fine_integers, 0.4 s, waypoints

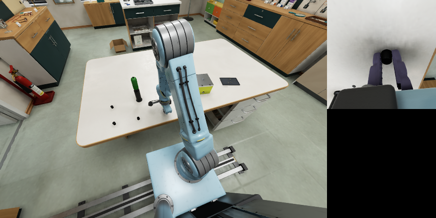R 433 23 775, 0 0 -100, -100 -8 0, 17. Base. Camera 9 163 1407, 55 -17 -81, -30 -95 0
43262,2344,77507,-23107,21257,-66,1698,0,0,0

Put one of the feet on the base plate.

43416,2096,78406,-23188,21181,31,0,2,-30,0
